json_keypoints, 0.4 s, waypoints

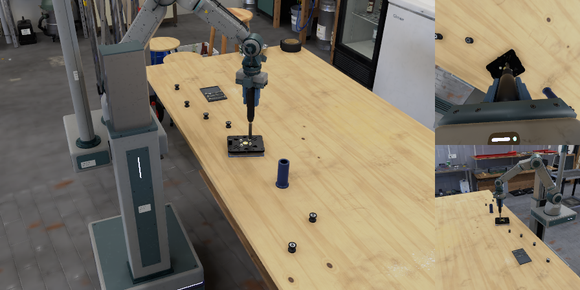R -148 -460 204, -1 0 -100, -74 -68 1, 34. Base. Camera -1564 210 1006, 79 -30 -54, -36 -93 -1
{"arm": {"points": [-147.5, -459.5, 323.8, -128.3, -441.3, 203.6, -168.5, -478.1, 203.9]}, "base": [0.0, 0.0, 0.000]}

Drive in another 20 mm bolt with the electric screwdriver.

{"arm": {"points": [-146.6, -462.4, 317.6, -130.2, -446.7, 197.7, -163.1, -476.8, 197.6]}, "base": [-0.1, -0.1, 0.000]}
